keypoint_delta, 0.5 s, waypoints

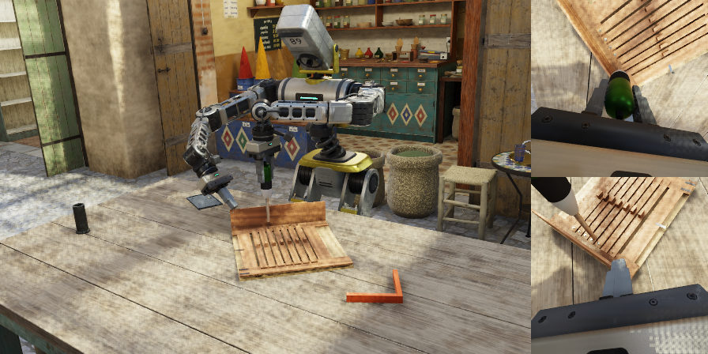R -138 575 1530, 57 70 -43, -60 0 -80, 0. L -29 484 1514, 0 100 -1, -60 -1 -80, 36. Base. Camera 677, -2 30 95, 100 6 0

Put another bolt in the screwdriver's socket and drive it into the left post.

R500503500500500502500500502 L500500500505499508493499492 B500500500
